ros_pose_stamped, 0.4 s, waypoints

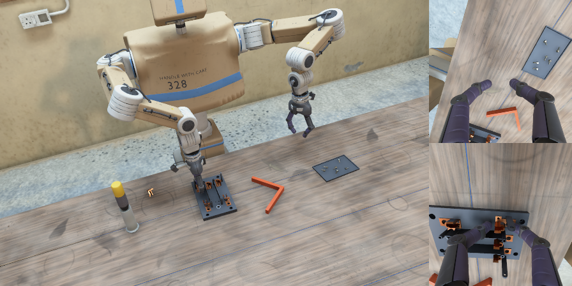R 336 -83 33, -1 2 -100, -100 0 1, 30, tips 0 -23 146, 0 23 147. L 308 342 132, 0 0 -100, 87 50 0, 32, tips 0 24 146, 0 -24 147. Base. Camera 1373 -214 1025, -78 16 -61, 29 95 -12
right_pose: {position: {x: 0.3355, y: -0.0834, z: 0.0334}, orientation: {x: -0.708, y: 0.706, z: 0.010, w: 0.004}}
right_gripper: {position: 0.0297}
right_thumb: {thumb_x: 0.0000, thumb_y: -0.0235, thumb_z: 0.1459}
right_index: {index_x: 0.0000, index_y: 0.0228, index_z: 0.1466}
left_pose: {position: {x: 0.3085, y: 0.3419, z: 0.1318}, orientation: {x: 0.502, y: 0.865, z: 0.001, w: 0.001}}
left_gripper: {position: 0.0317}
left_thumb: {thumb_x: 0.0000, thumb_y: 0.0245, thumb_z: 0.1460}
left_index: {index_x: 0.0000, index_y: -0.0238, index_z: 0.1469}
base: {forward: 0.0000, left: 0.0000, turn_left: 0.000}

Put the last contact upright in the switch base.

right_pose: {position: {x: 0.3354, y: -0.0847, z: 0.0494}, orientation: {x: -0.708, y: 0.706, z: 0.010, w: 0.004}}
right_gripper: {position: 0.0300}
right_thumb: {thumb_x: 0.0000, thumb_y: -0.0240, thumb_z: 0.1459}
right_index: {index_x: 0.0000, index_y: 0.0229, index_z: 0.1465}
left_thumb: {thumb_x: 0.0000, thumb_y: 0.0236, thumb_z: 0.1459}
left_index: {index_x: 0.0000, index_y: -0.0239, index_z: 0.1468}
base: {forward: 0.0000, left: -0.0002, turn_left: 0.000}
